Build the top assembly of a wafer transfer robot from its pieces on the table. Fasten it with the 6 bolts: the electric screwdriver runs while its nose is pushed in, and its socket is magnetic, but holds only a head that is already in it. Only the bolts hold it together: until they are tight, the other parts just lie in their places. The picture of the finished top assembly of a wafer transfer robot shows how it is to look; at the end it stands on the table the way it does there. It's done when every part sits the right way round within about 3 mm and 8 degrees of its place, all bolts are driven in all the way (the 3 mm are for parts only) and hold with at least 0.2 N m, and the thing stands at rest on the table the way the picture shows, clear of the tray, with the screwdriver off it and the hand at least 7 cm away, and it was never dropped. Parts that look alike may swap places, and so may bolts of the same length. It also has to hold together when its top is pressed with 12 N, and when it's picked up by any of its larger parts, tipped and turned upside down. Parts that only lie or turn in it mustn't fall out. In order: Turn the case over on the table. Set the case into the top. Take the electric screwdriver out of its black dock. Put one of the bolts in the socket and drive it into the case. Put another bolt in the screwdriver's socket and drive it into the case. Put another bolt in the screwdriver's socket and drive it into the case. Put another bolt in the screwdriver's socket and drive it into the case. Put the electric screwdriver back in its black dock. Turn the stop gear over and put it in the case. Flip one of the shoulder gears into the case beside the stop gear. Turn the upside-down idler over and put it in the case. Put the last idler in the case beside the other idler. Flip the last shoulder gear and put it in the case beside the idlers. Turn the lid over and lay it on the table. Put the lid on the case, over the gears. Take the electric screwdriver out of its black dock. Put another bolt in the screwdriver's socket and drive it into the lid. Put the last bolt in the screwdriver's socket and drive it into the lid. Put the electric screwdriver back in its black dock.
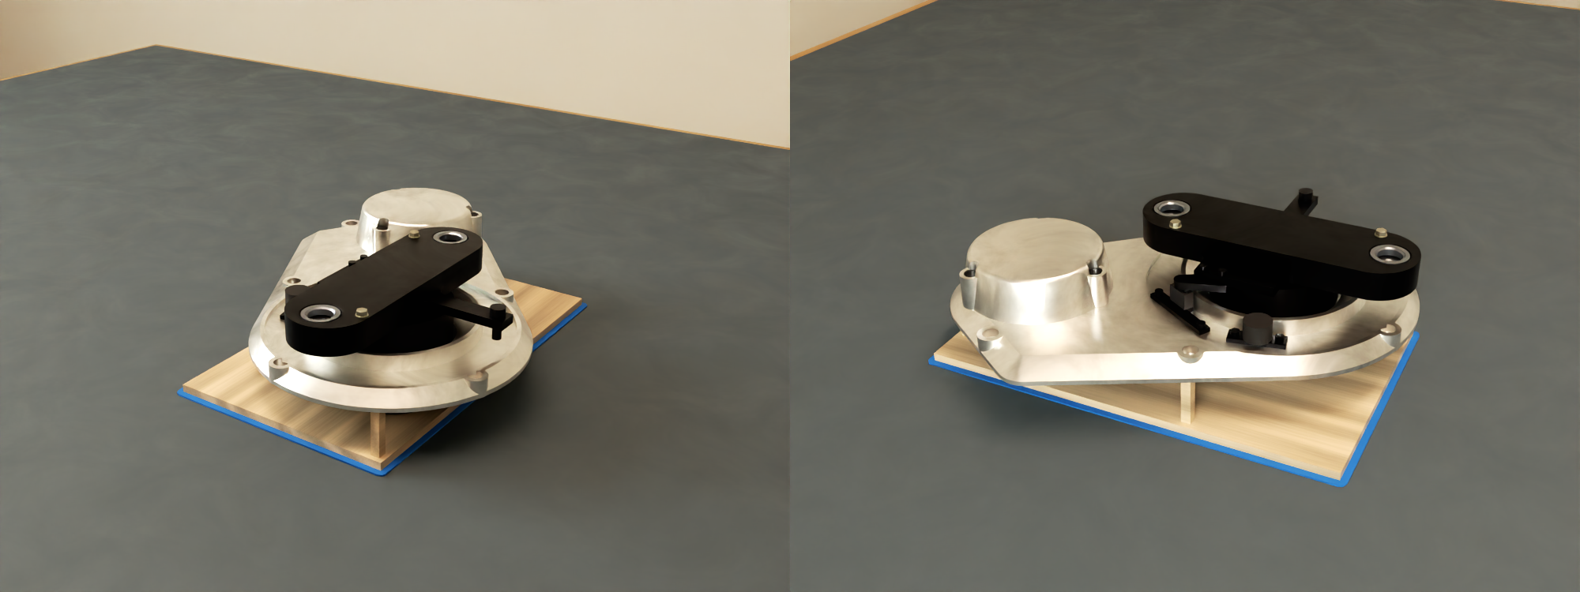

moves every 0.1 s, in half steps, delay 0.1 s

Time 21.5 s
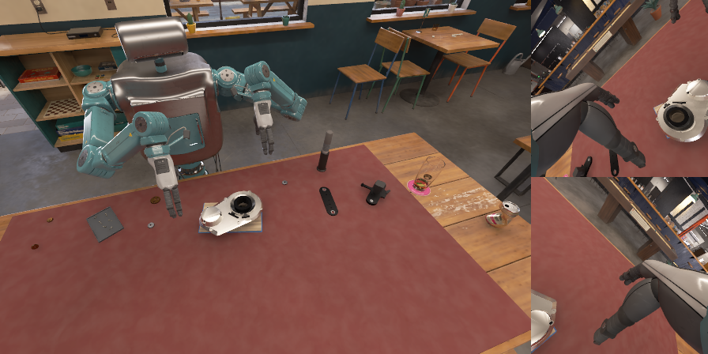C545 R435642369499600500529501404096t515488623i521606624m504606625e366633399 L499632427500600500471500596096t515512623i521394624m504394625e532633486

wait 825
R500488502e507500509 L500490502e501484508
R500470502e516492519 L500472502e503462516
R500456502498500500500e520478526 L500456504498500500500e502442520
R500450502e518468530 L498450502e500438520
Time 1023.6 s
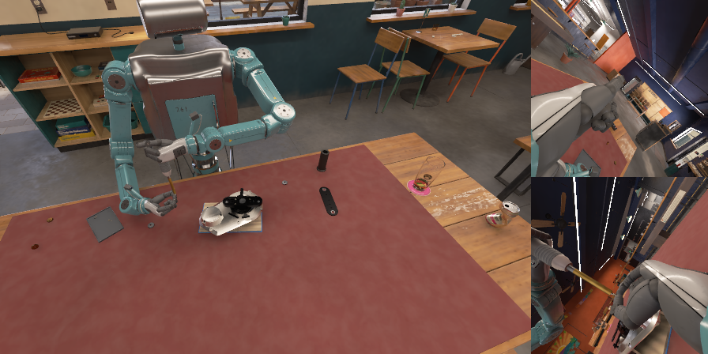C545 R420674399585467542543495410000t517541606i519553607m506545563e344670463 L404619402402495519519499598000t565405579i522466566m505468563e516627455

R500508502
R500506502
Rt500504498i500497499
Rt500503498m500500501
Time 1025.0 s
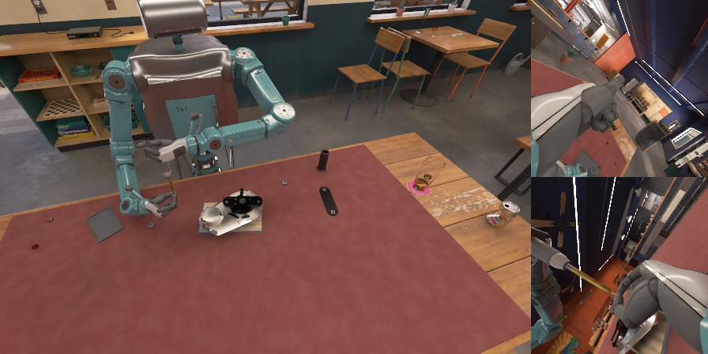C545 R420675399585468542543495410000t518542606i520552607m506545562e345670463 L404619402402495519519499598000t565405579i522466566m505468563e516627455

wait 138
Rt500504498i500497499m500500501
Rt500499499i500502500m500499505
Rt500493501i499507501m500498508
Rt500491502i499509501m500499506
Rt500492501
Ri499504500m500500502
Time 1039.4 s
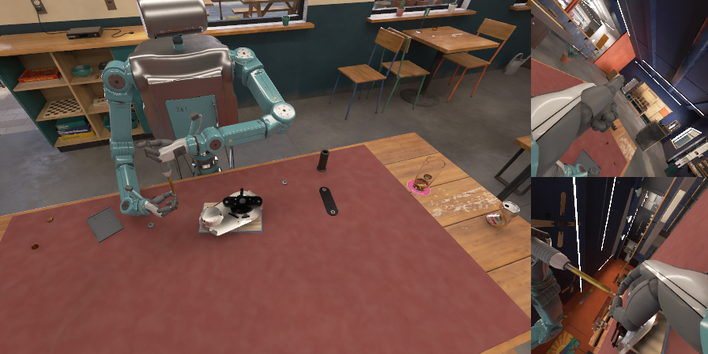C545 R420675399585468542543495410001t518535607i519559608m506543569e345670463 L404619402402495519519499598000t565405579i522466566m505468563e516627455

Rm500500505
hold
R498504498500500502500m500500502 L508500501
R497512492497500506500m500501501 L522502500500498500500
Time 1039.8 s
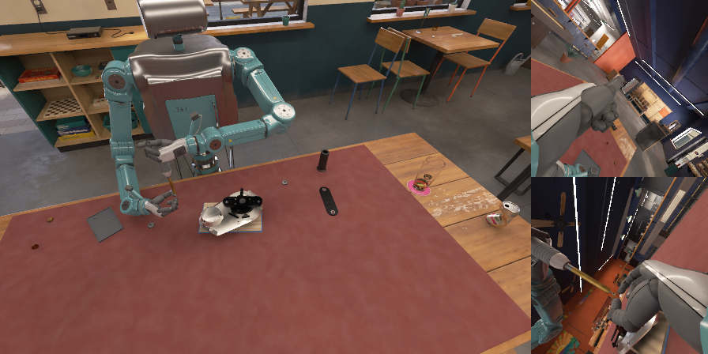C545 R420675399585468542543495410004t518533607i518561608m506543574e345670463 L404619402402495519519499598000t565405579i522466566m505468563e516627455

R501518486493500511500 L540504499500494500500
R513518485490500519500 L556506499500490498500
R527514486488500525500 L572510502500486498500
R539510489486500529500 L582514505500482500500
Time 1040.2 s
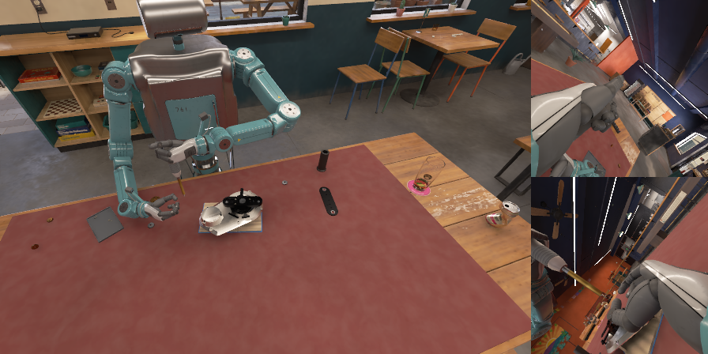C545 R422679396587479544544494410005t518532607i518561608m506544574e345669460 L414620402401495513513499599000t565405579i522466566m505468563e522628460

R545508490485500533500 L588518505500482500500
R547504490485500535500 L590516504500482500500
R547502492485500535500 L590514502498480500500
R547500494485500533500 L590516504498480500500
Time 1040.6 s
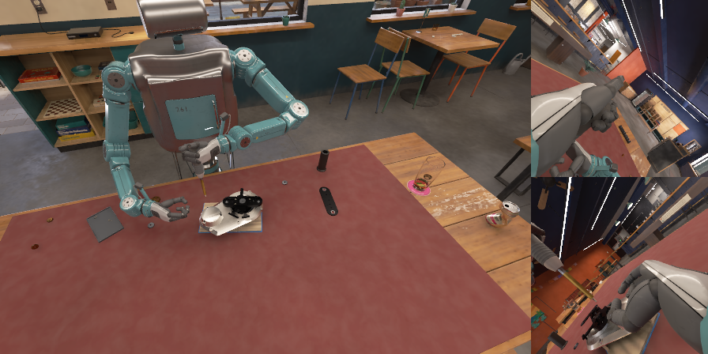C545 R432681394589505545545495411005t518532607i518561608m506544574e343667455 L433624402400495499499499600000t565405579i522466566m505468563e531634474

R547500494485500533500 L590518504500482500500
R547502494483500533500e486472451 L590520504500482500500
R549500496483500533500 L588522503500480500500
R549498496485500533500 L584526503500480500500
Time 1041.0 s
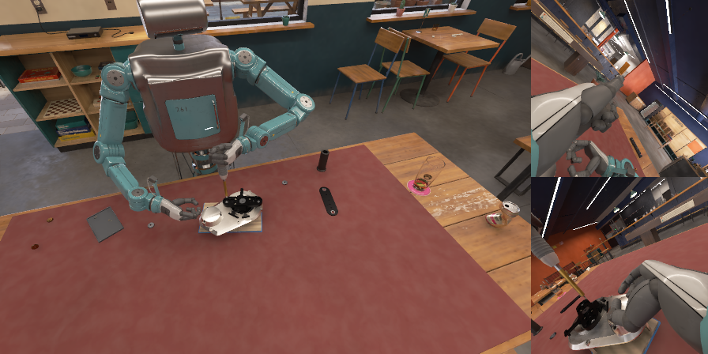C545 R442683393584531544547496412005t518532607i518561608m506544574e341663447 L452628402401494485485499599000t565405579i522466566m505468563e540635488

R546498498485500531500 L578530503500482500500
R540500497486500527500 L568532502500484500500
R534500497488500523500 L552530500500488500500
R526498498492500517500 L536528501
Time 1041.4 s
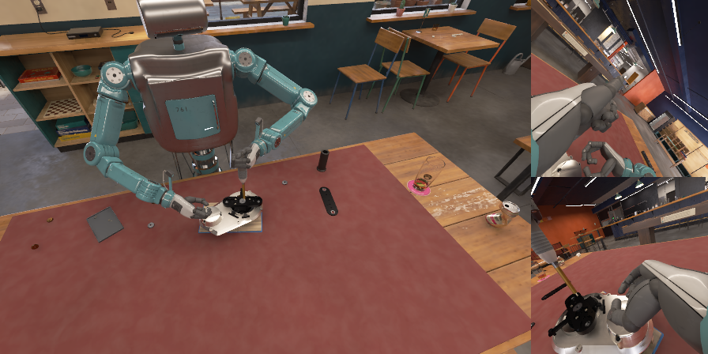C545 R451684392575553539548497412005t518532607i518561608m506544574e342656436 L468635402404494472472499596000t565405579i522466566m505468563e544634499

R514500497495502512500 L520522500m501496493
L508508499
hold
L500498500
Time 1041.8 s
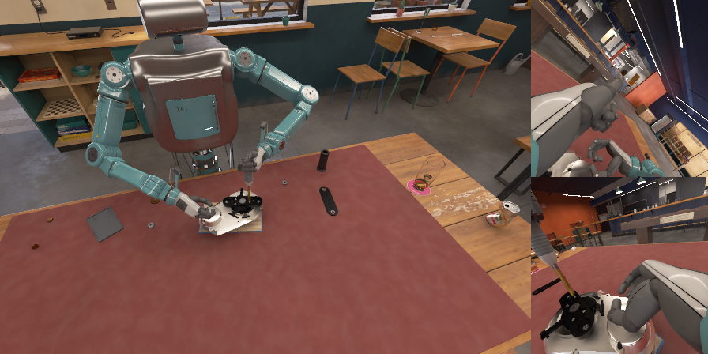C545 R453684392572559537547498412005t518532607i518561608m506544574e345655433 L472638402404493471471499596000t565405579i522466566m505468563e545631501

hold
hold
hold
hold
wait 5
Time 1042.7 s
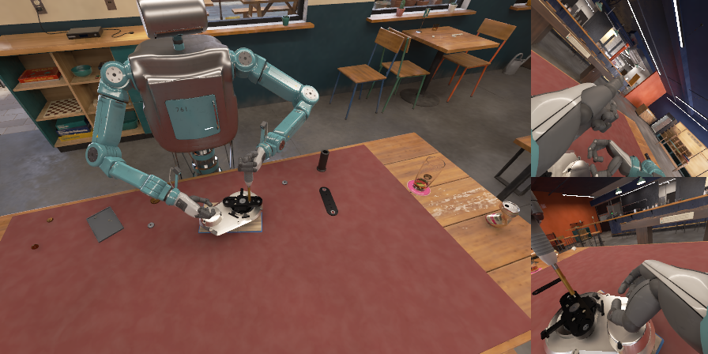C545 R453684392572559537547498412005t518532607i518561608m506544574e345655433 L472638402404494471471499596000t565405579i522466566m505468563e545631500

hold
hold
hold
hold
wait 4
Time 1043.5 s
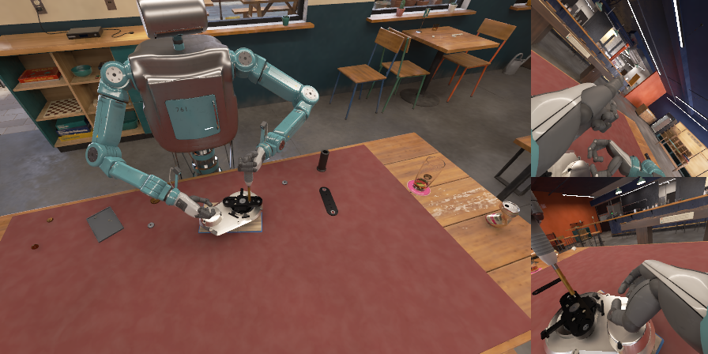C545 R453684392572559537547498412005t518532607i518561608m506544574e345655433 L472638402404494471471499596000t565405579i522466566m505468563e545631500

hold
hold
hold
hold
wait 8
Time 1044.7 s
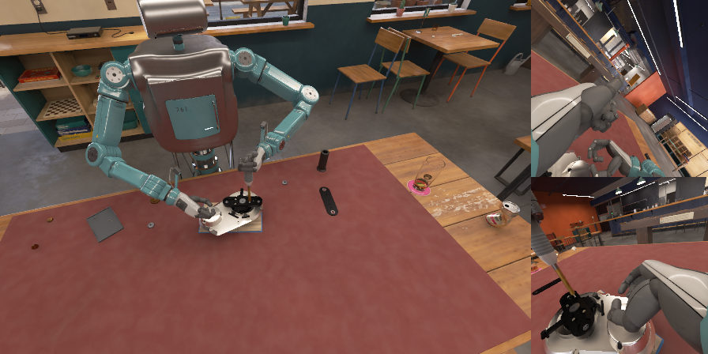C545 R453684392572559537547498412005t518532607i518561608m506544574e345655433 L472638402404494471471499596000t565405579i522466566m505468563e545631500

hold
hold
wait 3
L500502500
L498508502
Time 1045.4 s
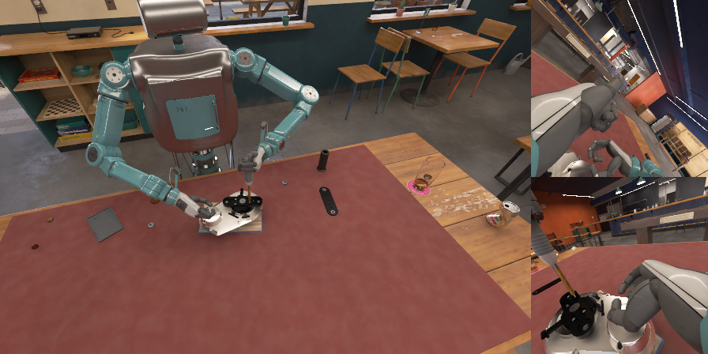C545 R453684392572559537547498412005t518532607i518561608m506544574e345655433 L472638402404494471471499596000t565405579i522466566m505468563e545631500

L498512502
hold
L500502500502500498500
hold
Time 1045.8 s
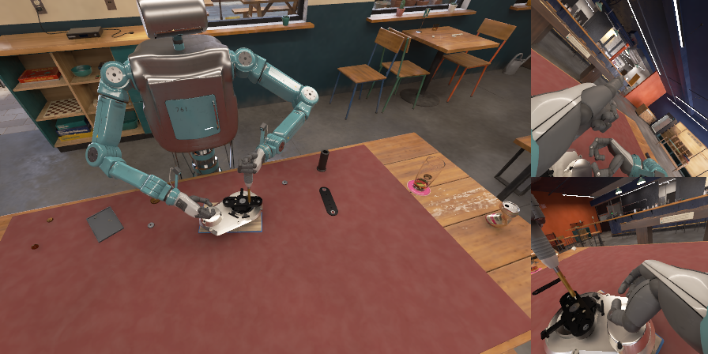C545 R453684392572559537547498412005t518532607i518561608m506544574e345655433 L471640403404494471471499596000t565405579i522466566m505468563e545632500

hold
hold
hold
hold
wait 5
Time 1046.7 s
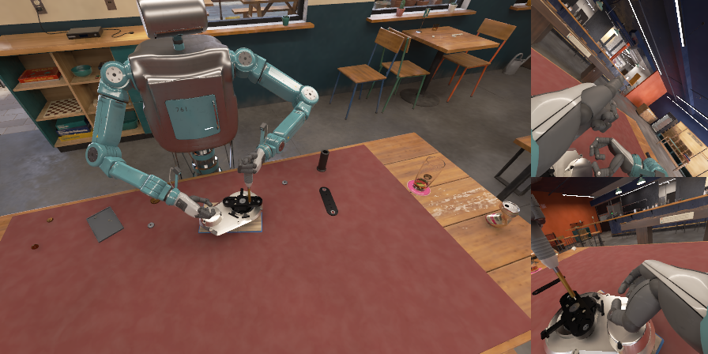C545 R453684392572559537547498412005t518532607i518561608m506544574e345655433 L471640403404494471471498596000t565405579i522466566m505468563e545632501

hold
hold
hold
hold
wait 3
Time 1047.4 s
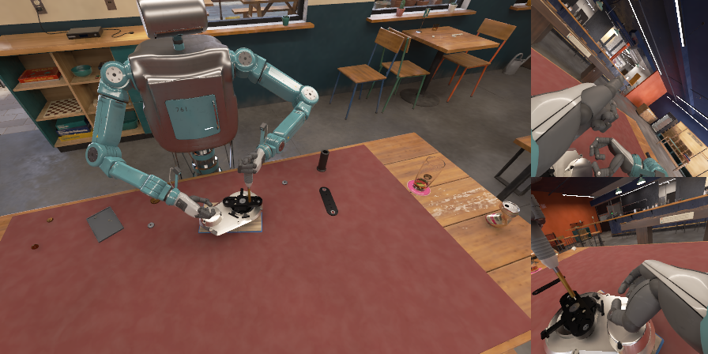C545 R453684392572559537547498412005t518532607i518561608m506544574e345655433 L471640403404494471471498596000t565405579i522466566m505468563e545632501

hold
hold
hold
hold
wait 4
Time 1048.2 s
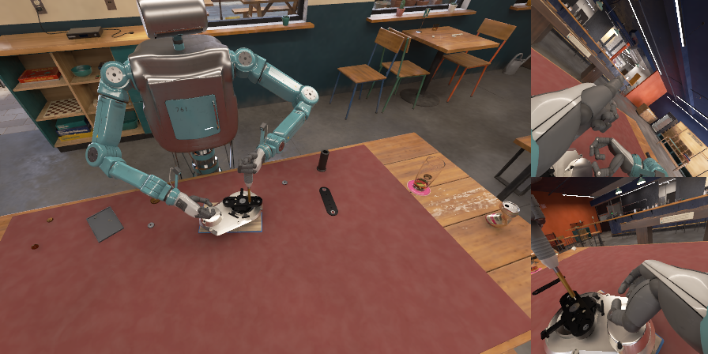C545 R453684392572559537547498412005t518532607i518561608m506544574e345655433 L471640403404494471471498596000t565405579i522466566m505468563e545632501

hold
hold
hold
hold
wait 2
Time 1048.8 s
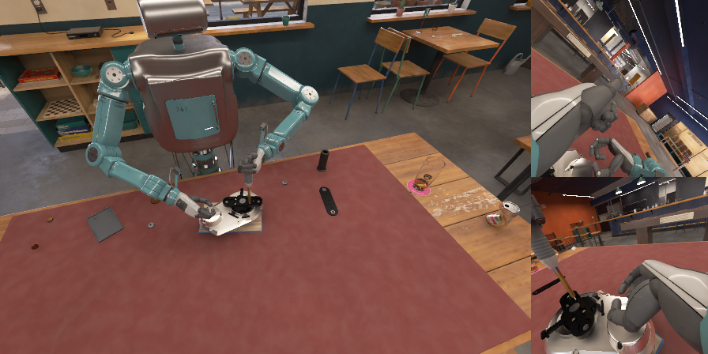C545 R453684392572559537547498412005t518532607i518561608m506544574e345655433 L471640403404494471471498596000t565405579i522466566m505468563e545632501

hold
L498500498
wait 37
L500500500
hold
L500502500
hold
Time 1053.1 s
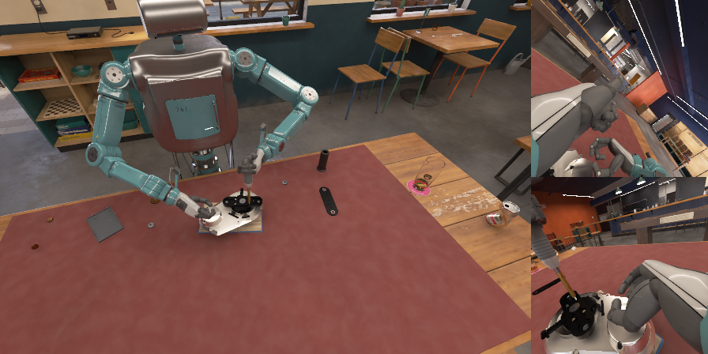C545 R453684392572559537547498412005t518532607i518561608m506544574e345655433 L471640402404494471471498596000t565405579i522466566m505468563e545632500

L500502500
hold
hold
L500502500
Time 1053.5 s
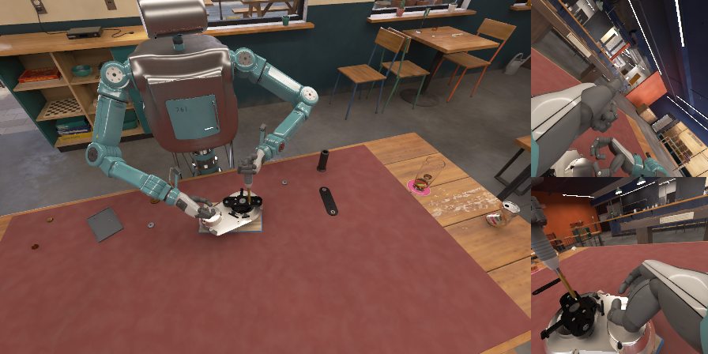C545 R453684392572559537547498412005t518532607i518561608m506544574e345655433 L471641402404494471471498596000t565405579i522466566m505468563e545632500

hold
hold
L502500500
L502502502
L500502502
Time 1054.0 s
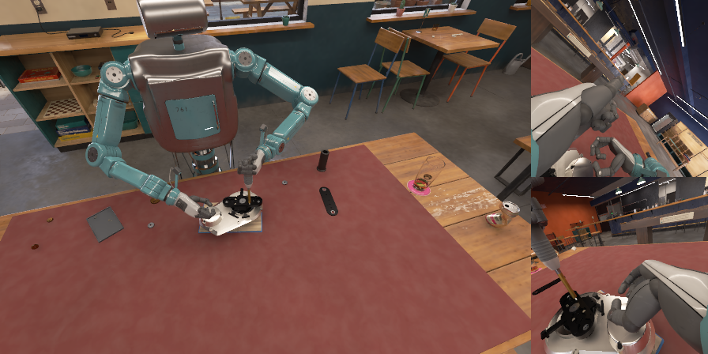C545 R453684392572559537547498412005t518532607i518561608m506544574e345655433 L471641402404494471471498596000t565405579i522466566m505468563e545632500

hold
L498500500
L498502498
hold
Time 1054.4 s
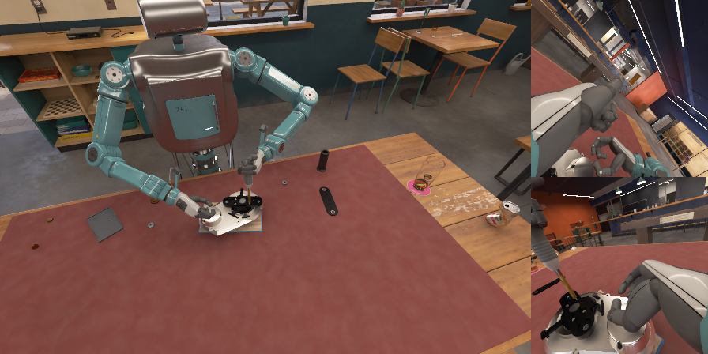C545 R453684392572559537547498412005t518532607i518561608m506544574e345655433 L471642402404494471471498596000t565405579i522466566m505468563e545632500

L500500498
L502500500
hold
L500500502
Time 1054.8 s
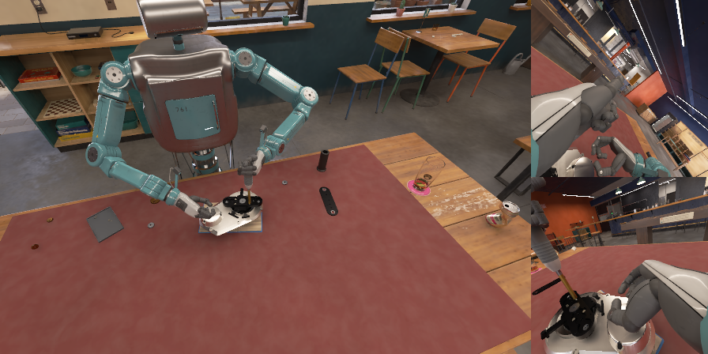C545 R453684392572559537547498412005t518532607i518561608m506544574e345655433 L471642402404494471471498596000t565405579i522466566m505468563e545632500

hold
L500500500
hold
hold
Le496510504
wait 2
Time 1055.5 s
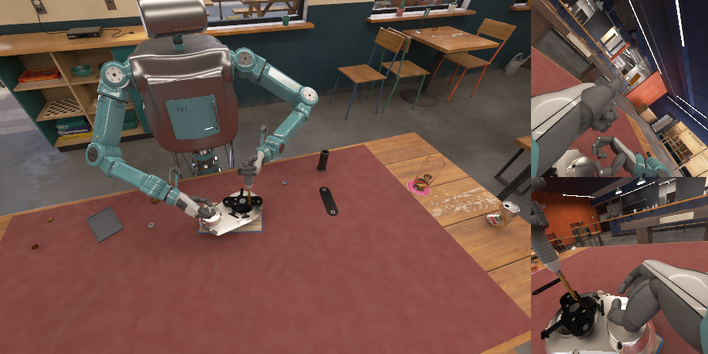C545 R453684392572559537547498412005t518532607i518561608m506544574e345655433 L471642402404494471471498596000t565405579i522466566m505468563e544633500

hold
hold
L500502500
L500506500
L500508500
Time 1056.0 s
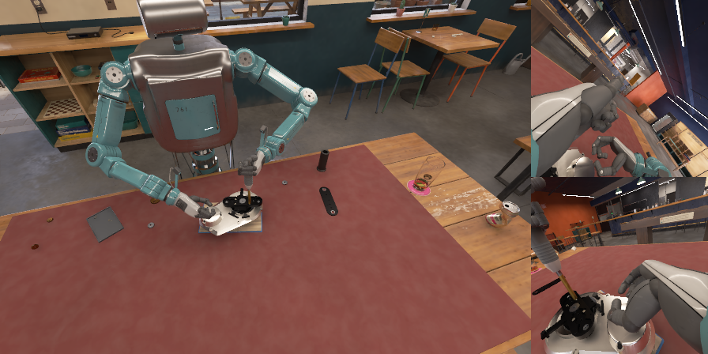C545 R453684392572559537547498412005t518532607i518561608m506544574e345655433 L471643402404494471471498596000t565405579i522466566m505468563e544634501

L500510500
R502500500 L500510500
hold
hold
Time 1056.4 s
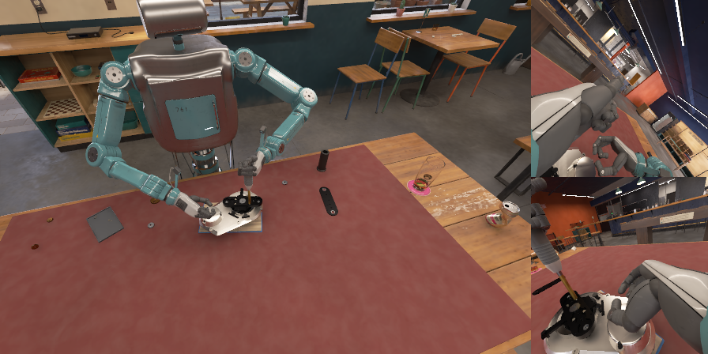C545 R453684392572559537547497412005t518532607i518561608m506544574e345655433 L471643402404495471471499596000t565405579i522466566m505468563e544634500

hold
L500508500
hold
hold
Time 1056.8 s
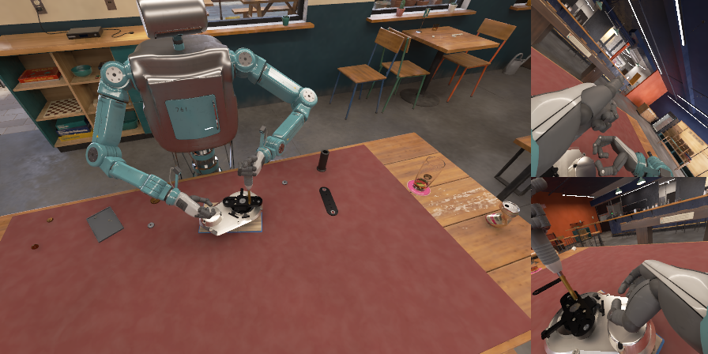C545 R453684392572559537547497412005t518532607i518561608m506544574e345656433 L471643402404495471471499596000t565405579i522466566m505468563e544634500

hold
hold
hold
hold
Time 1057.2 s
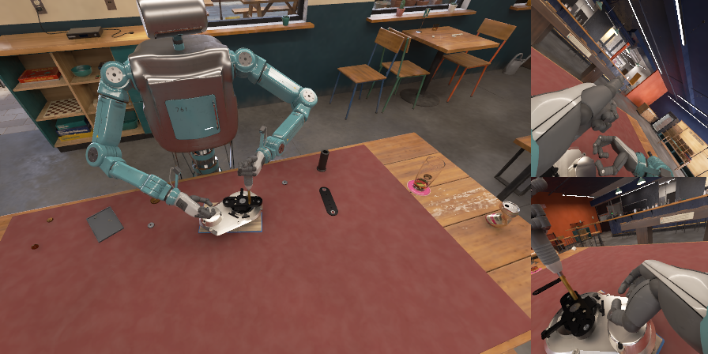C545 R453684392572559537547497412005t518532607i518561608m506544574e345656433 L471643402404495471471499596000t565405579i522466566m505468563e544634500

hold
L500508502
hold
L502508500
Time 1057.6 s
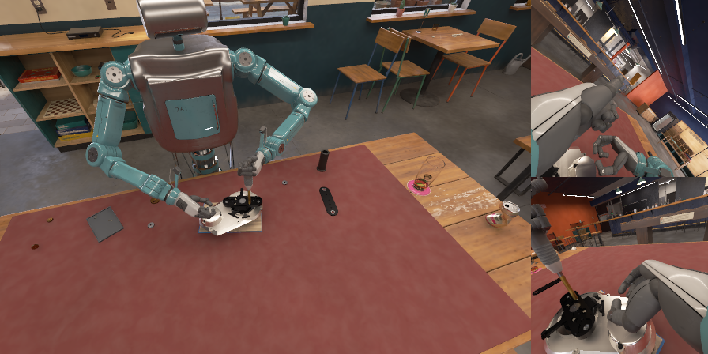C545 R453684392572559537547497412005t518532607i518561608m506544574e345656433 L471644402404495471471499596000t565405579i522466566m505468563e544634500

hold
hold
L500508500
hold
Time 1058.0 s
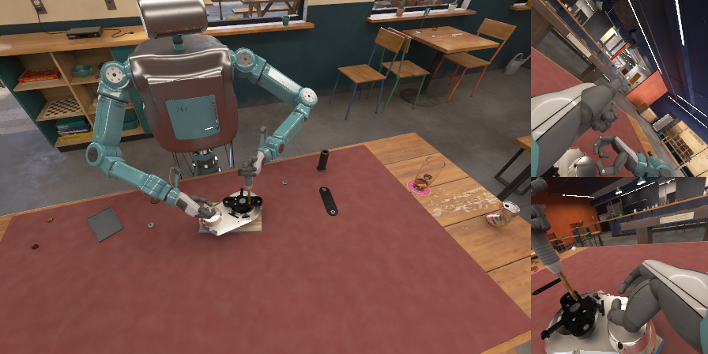C545 R453684392572559537547497412005t518532607i518561608m506544574e345656433 L471644402404495471471499596000t565405579i522466566m505468563e544634500

hold
hold
hold
hold
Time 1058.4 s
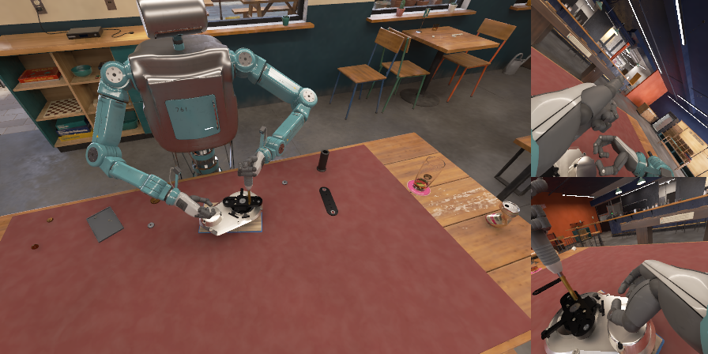C545 R453684392572559537547497412005t518532607i518561608m506544574e345656433 L471644402404495471471499596000t565405579i522466566m505468563e544634500

L500508500
hold
hold
L502508502
